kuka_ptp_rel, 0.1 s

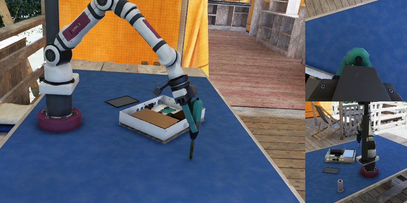R joints 27 39 91 -4 25 -9, 503 -249 132, 42 -20 -88, -42 -91 1, 34. Camera 283 -1167 557, 7 93 -35, 100 -5 8

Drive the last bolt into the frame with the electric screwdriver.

GRIP(0.3)
